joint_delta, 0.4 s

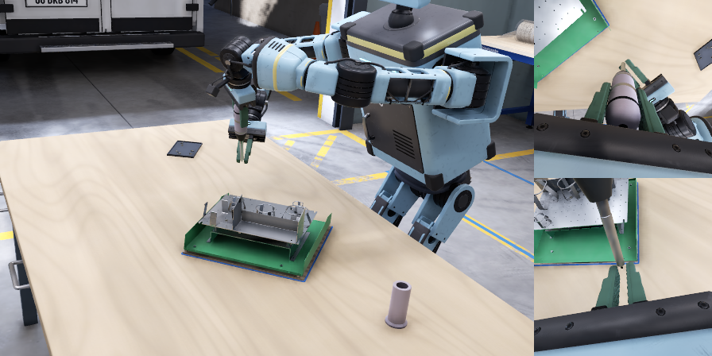R joints 92 59 -94 117 -121 28 13, 490 -145 890, 43 62 -66, 83 -56 2, 12. L joints 114 -1 -85 55 110 -88 55, 531 -86 1036, -22 -30 -93, 1 -95 31, 36. Torso joints 447. Base. Camera 1226 1378 1546, -44 -81 -39, -89 45 6

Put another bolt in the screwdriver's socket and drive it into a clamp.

R503511500509507501495500 L505502504500503494500464
